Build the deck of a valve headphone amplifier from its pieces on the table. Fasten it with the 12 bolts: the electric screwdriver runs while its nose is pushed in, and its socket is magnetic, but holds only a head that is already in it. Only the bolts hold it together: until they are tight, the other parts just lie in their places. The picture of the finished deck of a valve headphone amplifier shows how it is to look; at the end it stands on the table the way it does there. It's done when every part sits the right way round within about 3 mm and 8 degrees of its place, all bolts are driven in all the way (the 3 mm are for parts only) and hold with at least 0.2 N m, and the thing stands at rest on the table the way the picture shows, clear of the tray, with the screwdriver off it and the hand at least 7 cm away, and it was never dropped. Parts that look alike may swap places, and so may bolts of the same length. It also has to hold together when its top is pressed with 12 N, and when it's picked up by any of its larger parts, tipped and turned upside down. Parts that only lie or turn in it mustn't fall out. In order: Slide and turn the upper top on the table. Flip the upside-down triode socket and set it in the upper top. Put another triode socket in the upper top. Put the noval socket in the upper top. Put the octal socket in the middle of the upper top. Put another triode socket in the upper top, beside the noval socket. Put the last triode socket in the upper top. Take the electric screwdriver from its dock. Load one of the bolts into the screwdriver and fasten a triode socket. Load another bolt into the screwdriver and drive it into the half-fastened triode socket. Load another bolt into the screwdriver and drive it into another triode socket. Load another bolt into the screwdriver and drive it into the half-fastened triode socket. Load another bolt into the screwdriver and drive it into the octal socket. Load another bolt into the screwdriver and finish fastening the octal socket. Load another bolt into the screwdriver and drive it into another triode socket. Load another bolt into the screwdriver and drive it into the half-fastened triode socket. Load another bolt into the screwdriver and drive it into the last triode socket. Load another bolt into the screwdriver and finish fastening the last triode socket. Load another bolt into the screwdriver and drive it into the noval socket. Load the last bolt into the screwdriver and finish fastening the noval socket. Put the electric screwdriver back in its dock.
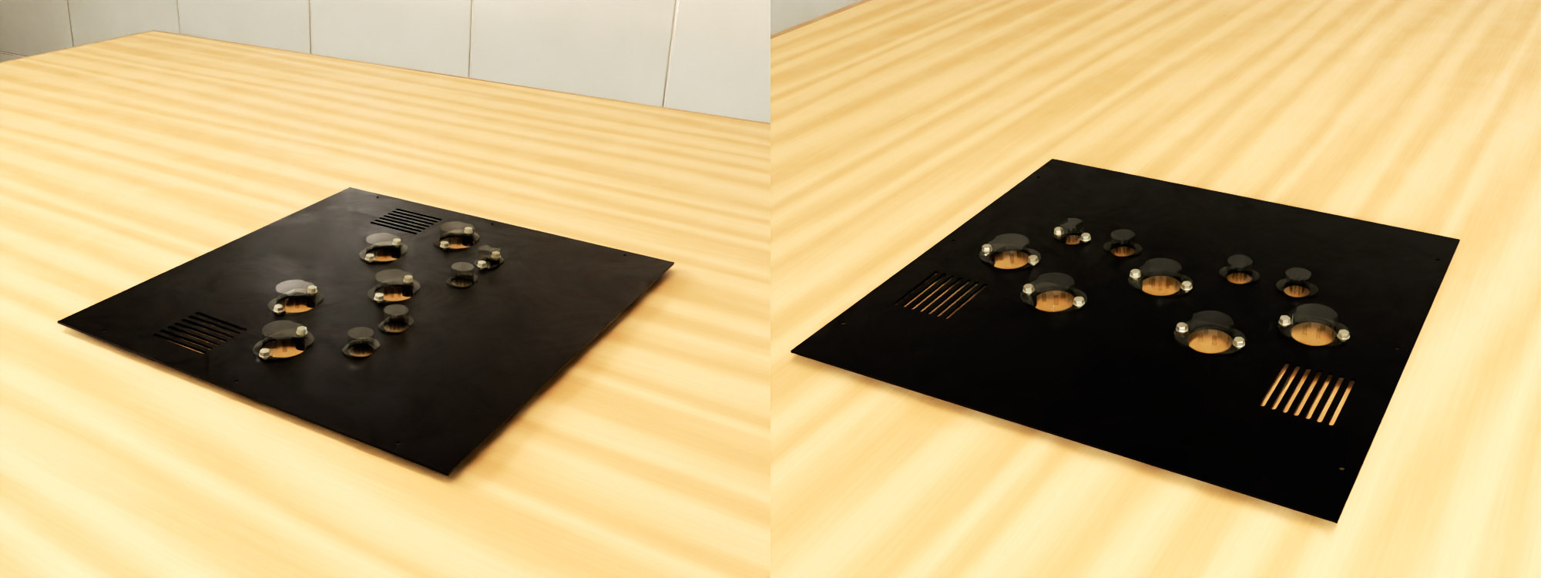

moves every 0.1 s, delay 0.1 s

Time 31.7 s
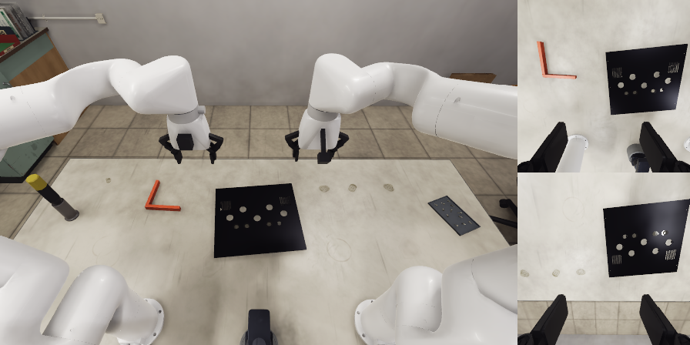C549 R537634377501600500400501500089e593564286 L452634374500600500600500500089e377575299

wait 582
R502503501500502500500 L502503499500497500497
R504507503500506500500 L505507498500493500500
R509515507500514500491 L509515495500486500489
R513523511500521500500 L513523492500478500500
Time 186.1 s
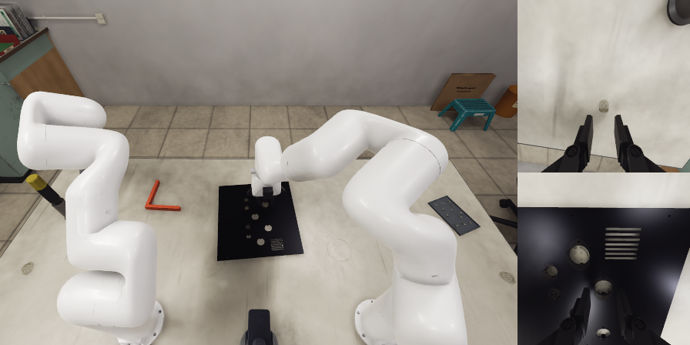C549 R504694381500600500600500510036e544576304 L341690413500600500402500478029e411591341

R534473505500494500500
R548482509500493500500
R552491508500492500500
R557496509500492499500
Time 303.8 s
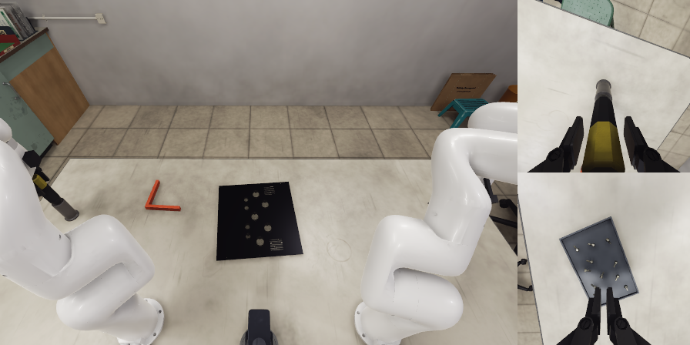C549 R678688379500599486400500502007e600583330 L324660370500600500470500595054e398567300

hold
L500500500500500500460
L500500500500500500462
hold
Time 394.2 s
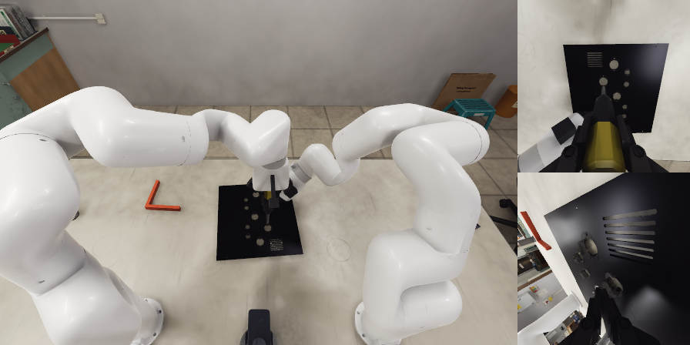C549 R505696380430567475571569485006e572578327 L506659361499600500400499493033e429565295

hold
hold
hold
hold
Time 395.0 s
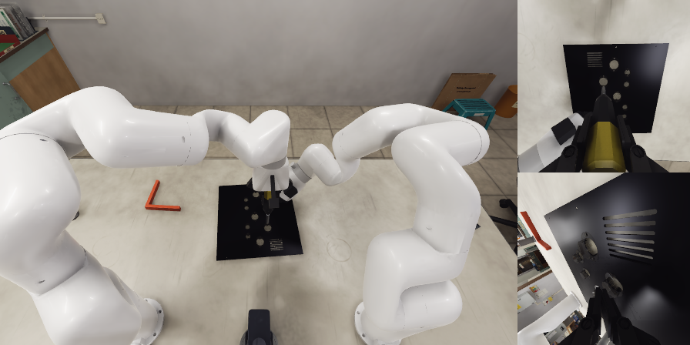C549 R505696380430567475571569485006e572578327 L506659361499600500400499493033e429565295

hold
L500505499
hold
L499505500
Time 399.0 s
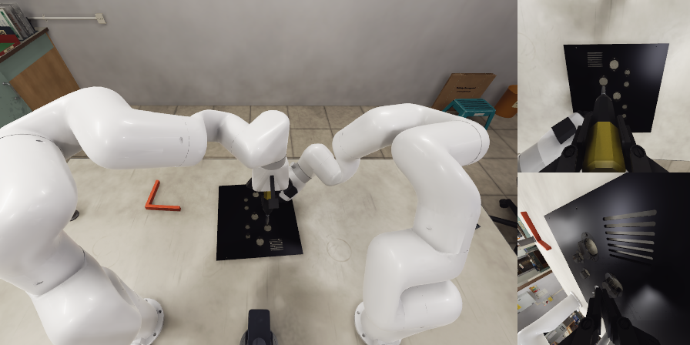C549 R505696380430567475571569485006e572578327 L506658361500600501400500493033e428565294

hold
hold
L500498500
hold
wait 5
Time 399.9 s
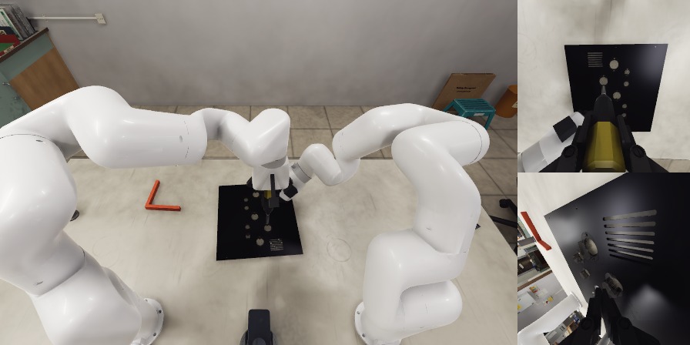C549 R505696380430567475571569485006e572578327 L506658361500600500400500493033e428565294

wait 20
R498504498
R498499497 L499494500
R499493497 L499488501
R504488497499502499500 L502484501500499500500
R513484501498505497500 L504485502500497500500
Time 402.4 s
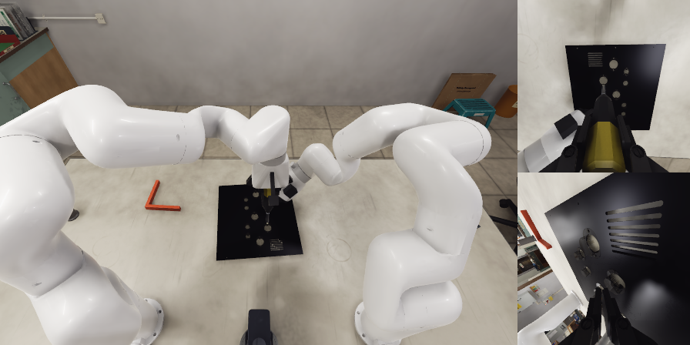C549 R504694379430567474571569485006e572577326 L506655361500600500400500493033e428564294

R528484502495509494500 L509486502500495500500
R540485500493513492500 L512485503500492500500
R551488500493517490500 L513485502500490500500
R555492497492518490500 L512486502500489500500
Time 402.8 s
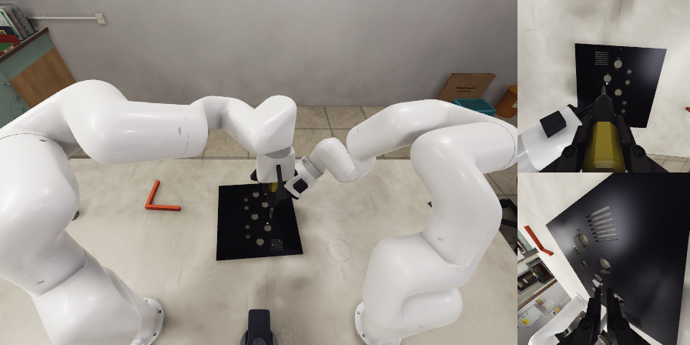C549 R517688379433571480574560469007e574572318 L509649362500600500401500484033e429565295

R554494496492518490500 L510487502500489500500
R556495496492518490500 L510488501500488500500
R555496496492517489500 L509487502500488500500
R557500495492517489500 L509486503500488500500
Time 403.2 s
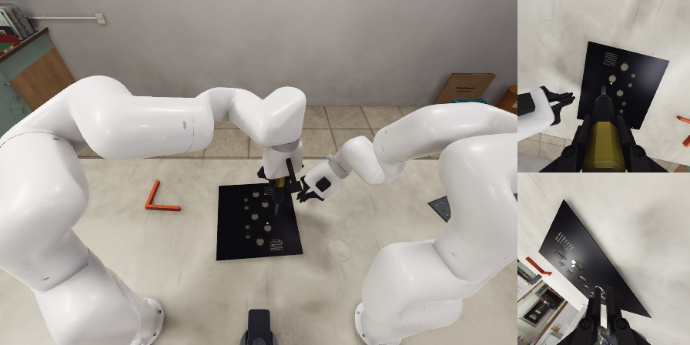C549 R539685378439579489570546445007e578567307 L514645362500600500405500468033e431566296

R555501496493517490500 L508488503500487500500
R556502496494517490500 L509489502500487500500
R556502497494517490500 L510488502500487500500
R557502496494517490500 L511487503500487500500
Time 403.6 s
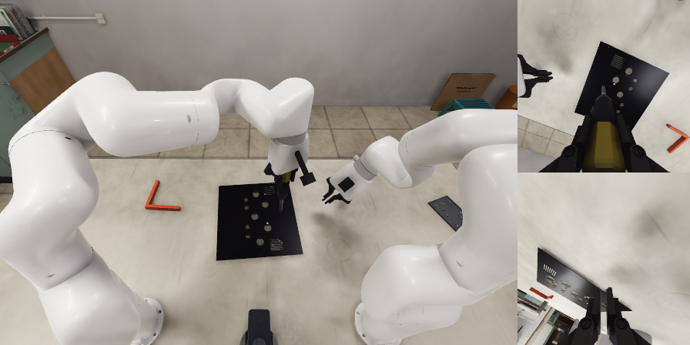C549 R562686376449586494559530426007e581565300 L517640363500600500412500452033e433566298

R558502498494517490500 L511487502500487500500
R555503497494516490500 L512487502500488500500
R555504497494517490500 L514484502500489499500
R557504496495517489500 L514484502500490500500
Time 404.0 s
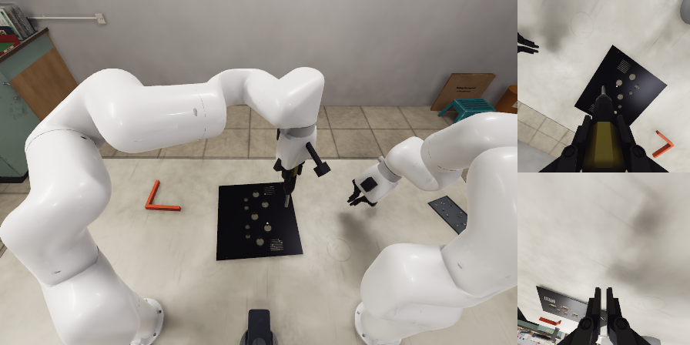C549 R585687375460592498543517411007e584564297 L522635364500600500422500437033e436568300

R556503495495517490500 L511486502500492500500
R555501495495517490500 L508488502500495500500
R556500495495518489500 L504493502
R555500496495518489500
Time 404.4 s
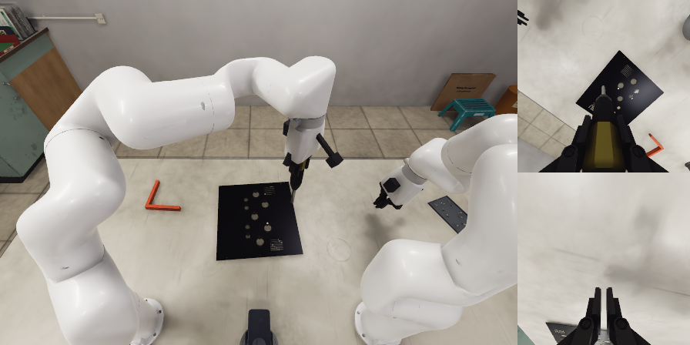C549 R608688373473596500521506402007e586564298 L526630365500600500429500430033e439569303

R555500495496518489500
R556499495496518489500
R556497495496518489500
R556496494496519489500
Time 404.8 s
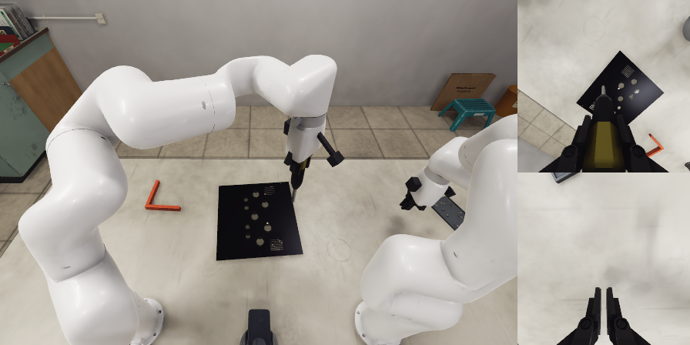C549 R631687371488599499495498400007e589565300 L526630365500600500429500430033e440570303

R556495494496518488500
R556495493496518488500
R555497492496518488500
R556498491497518488500
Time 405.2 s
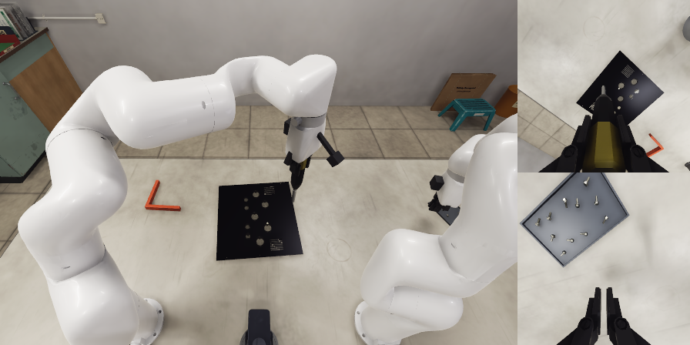C549 R654686368503600495469496405007e592567305 L526630365500600500429500430033e440570303

R555501491497518489500
R552503492497517489500
R539507494497513491500
R526510497498508493500
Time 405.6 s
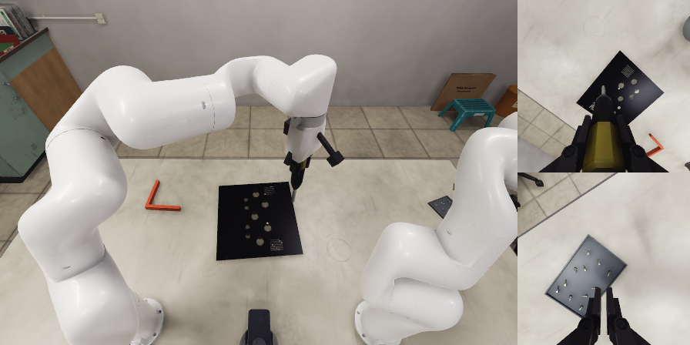C549 R676686365516598488446498416007e597571313 L526630365500600500429500430033e440570303

R513508498
R504503500500501499500
hold
hold
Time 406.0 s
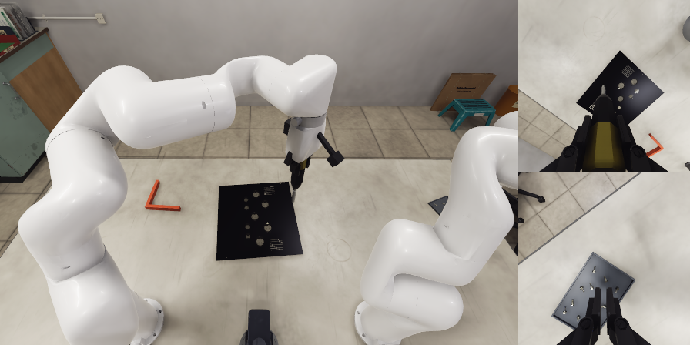C549 R681688364519597486441500419007e599574318 L526630365500600500429500430033e440570303

hold
R499500500
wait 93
R504505497500496500500
R509511494500492500500
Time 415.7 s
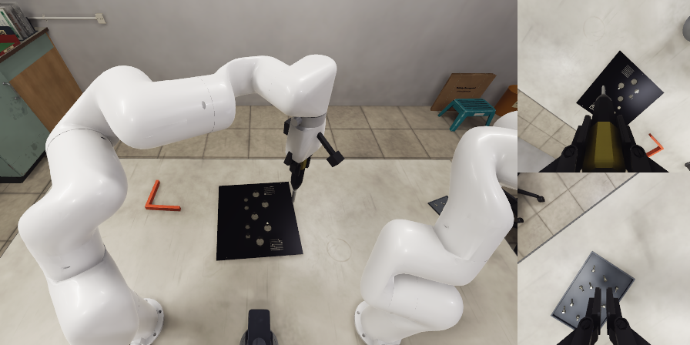C549 R680689364519597486441500419007e598574318 L526630365500600500429500430033e440570303

R512516490500489500500
R512515493500488500500
R510514494500491500500
R505513496
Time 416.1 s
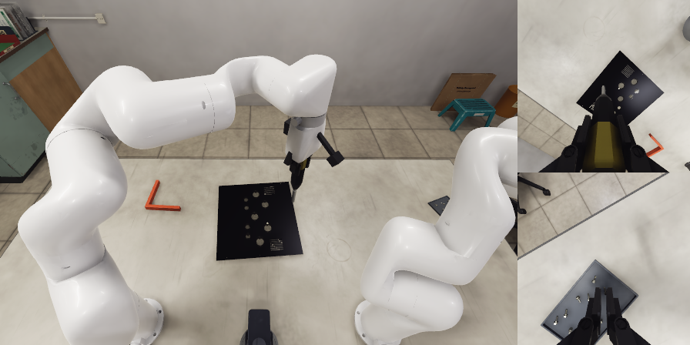C549 R685694361521597488453500412007e602576319 L526630365500600500429500430033e440570303

R501509499
R499508499
R500505499
hold
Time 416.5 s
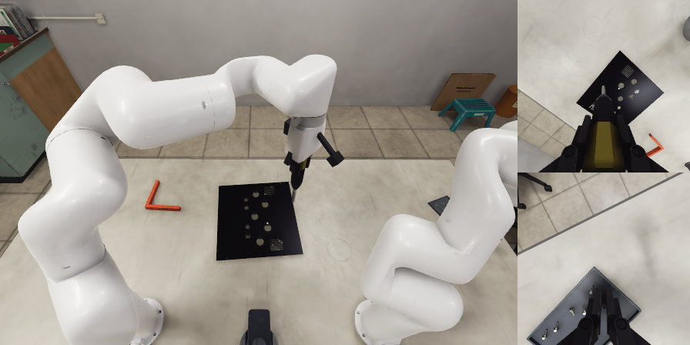C549 R686698360521597489456499410007e604577320 L526630365500600500429500430033e440570303

hold
hold
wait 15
R500501500
R500502501
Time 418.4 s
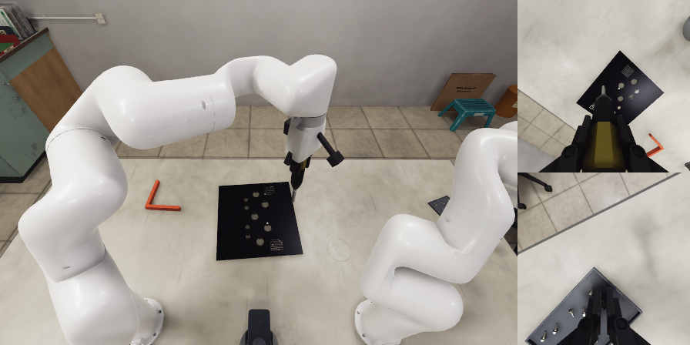C549 R686699360521597489456500410007e604577321 L526630365500600500429500430033e440570303

hold
R501501501
hold
hold
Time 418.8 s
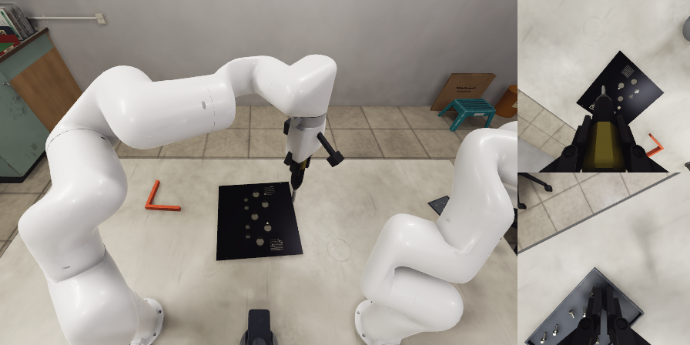C549 R686699360521597489456500410007e604578321 L526630365500600500429500430033e440570303

hold
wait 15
R500499500
R500498500
R500497500
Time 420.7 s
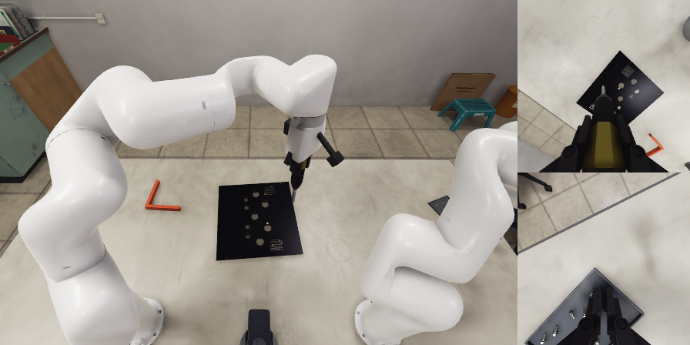C549 R686699360521597489456500410007e604578321 L526630365500600500429500430033e440570303

hold
hold
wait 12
R500501500
R500502500
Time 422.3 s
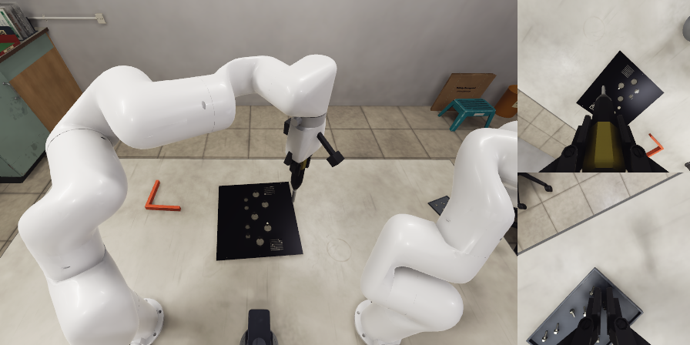C549 R686699360521597489456500410007e604578321 L526630365500600500429500430033e440570303

R500503499
hold
hold
hold
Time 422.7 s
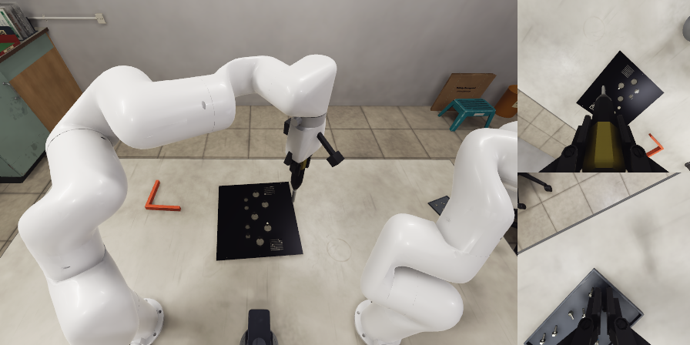C549 R686699360521597489456500410007e604578321 L526630365500600500429500430033e440570303

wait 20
R500500500500500500493
hold
hold
hold
R498502500500500500500
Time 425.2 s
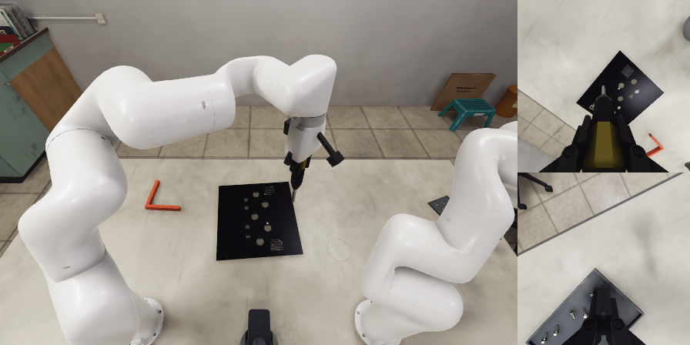C549 R686699360522597489456500410000e604578321 L526630365500600500429500430033e440570303

hold
R500500500
hold
hold
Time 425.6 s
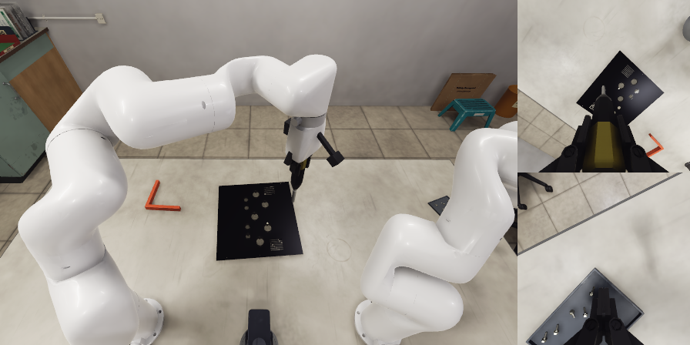C549 R686699360522597489456500410000e604578321 L526630365500600500429500430033e440570303

hold
hold
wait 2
R500498500500500500514
R500495499500500500509
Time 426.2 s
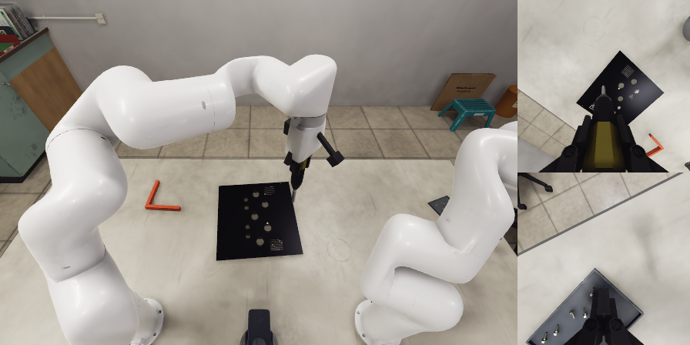C549 R686699360522597489456500410000e604578321 L526630365500600500429500430033e440570303

R497489501
R493482504
R488478508
R486480507
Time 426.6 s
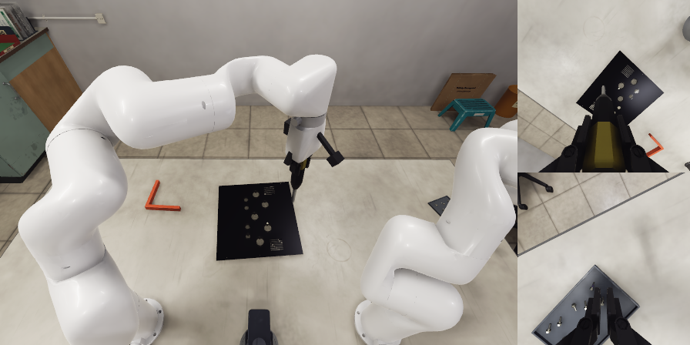C549 R685695361522597489456500410008e602576319 L526630365500600500429500430033e440570303

R487487505
R494494503
R499498501
hold
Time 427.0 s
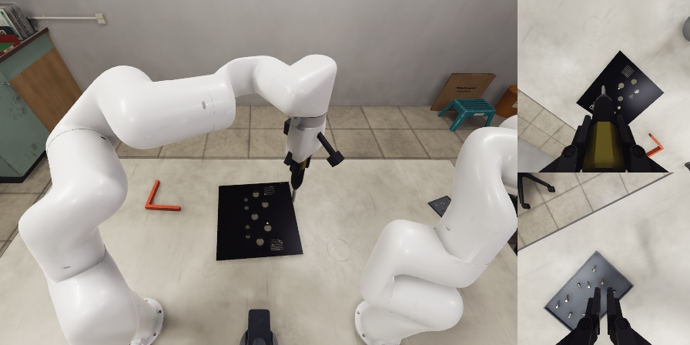C549 R680689363522597489456500410008e598573315 L526630365500600500429500430033e440570303

hold
hold
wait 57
R503504498500504500500
R509511494500510500500
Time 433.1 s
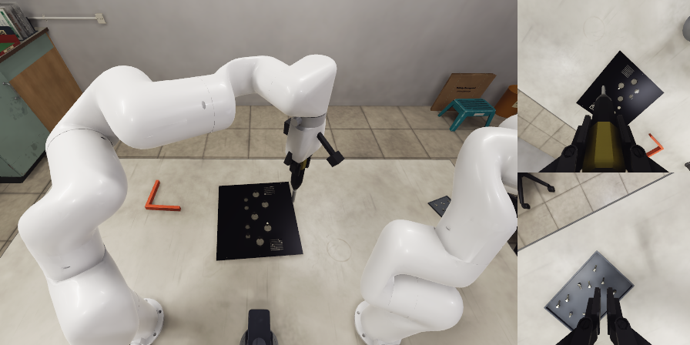C549 R681689363522597489456500410008e598573315 L526630365500600500429500430033e440570303

R512516491500513500500
R511516492500512500500
R506513497500507500500
R502512499
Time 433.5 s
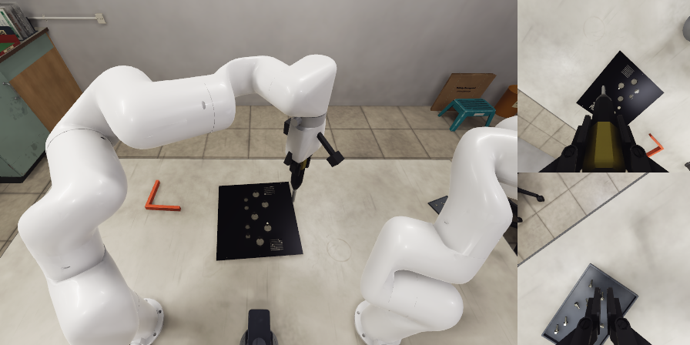C549 R685695360520597486442500419008e601576320 L526630365500600500429500430033e440570303

R500509501500501500500
R500505502
R501503500
R501503500
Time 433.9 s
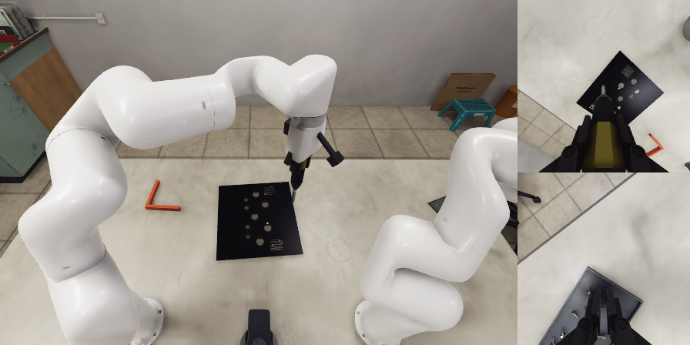C549 R685698360519597485440499420008e602578322 L526630365500600500429500430033e440570303

R500504500
R499504500
R499503500
hold
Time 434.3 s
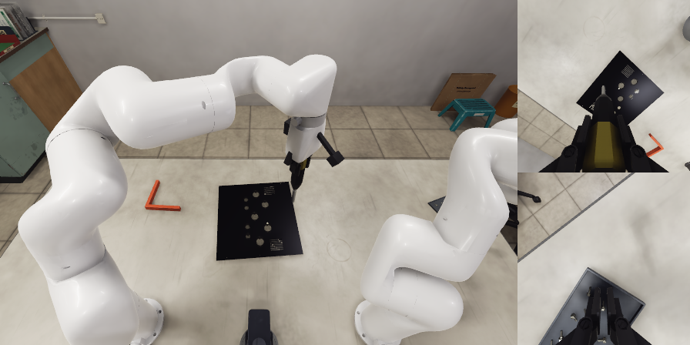C549 R685699360519597485440500420008e603579323 L526630365500600500429500430033e440570303

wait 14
R500500500
R500497500
R500496500
hold
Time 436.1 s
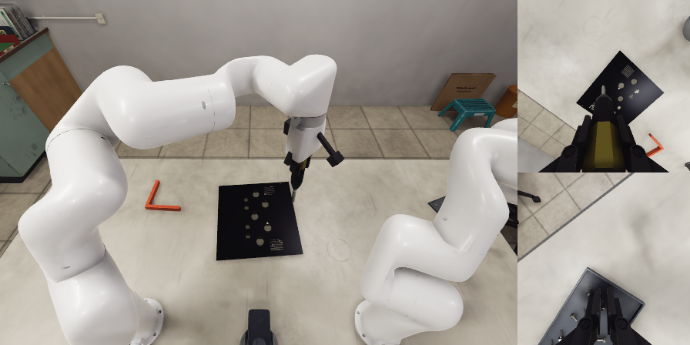C549 R685699360519597485440500420008e603579323 L526630365500600500429500430033e440570303

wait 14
R500501500
R501503500
hold
hold
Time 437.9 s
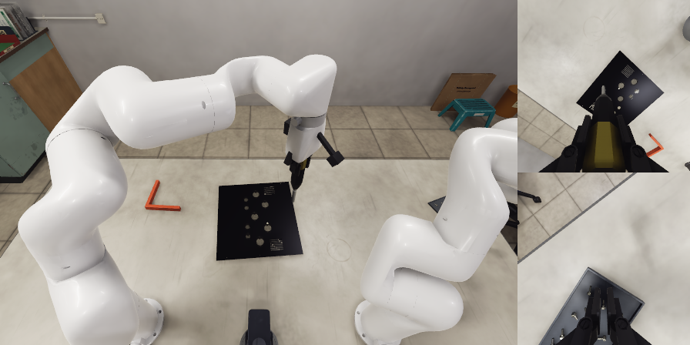C549 R685699360519597485440500420008e603579323 L526630365500600500429500430033e440570303

R500500500
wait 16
R500500500500500500492
hold
hold
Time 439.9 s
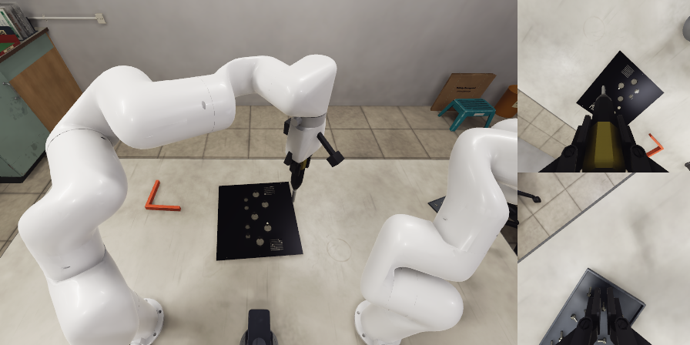C549 R685699360519597485440500420008e603579323 L526630365500600500429500430033e440570303

hold
hold
hold
hold
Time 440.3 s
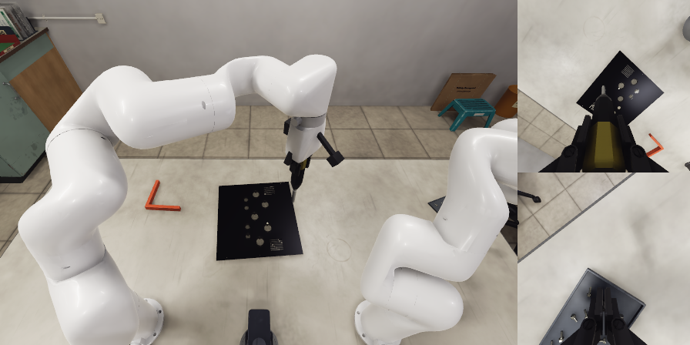C549 R685699360519597485440500420002e603579323 L526630365500600500429500430033e440570303

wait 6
R500497500 L500498500
R500489499 L500495500
R500478499 L500493501
R501466500499498503500 L500494501
R495460502498495507500
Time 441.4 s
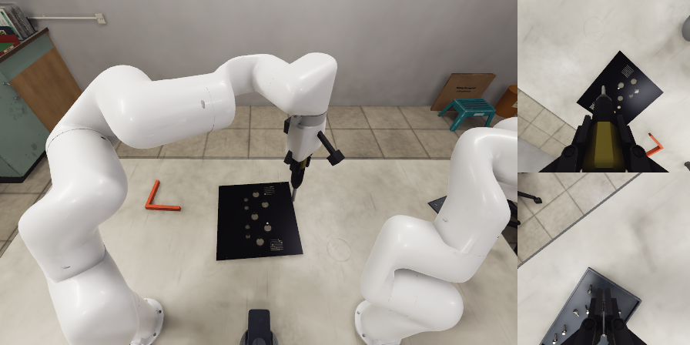C549 R685695360519597486440500420002e602577321 L526628365500600500429500430033e440570303

R480462504497494510500
R462471505496492513500
R449483507495491514500
R445491505495492515500
